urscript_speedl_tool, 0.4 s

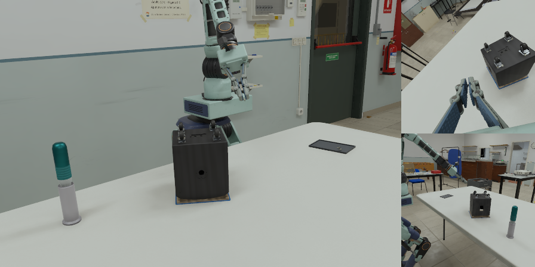R 125 189 1076, 13 65 -75, -98 21 2, 6. Base. Camera 1216, -1 28 96, 100 5 0

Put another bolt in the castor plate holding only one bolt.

speedl(in_tool([0.038, 0.179, 0.019, 0.38, 0.05, -0.54]), a=5)
rq_move(255)
set_base([0.000, 0.000, 0.000])
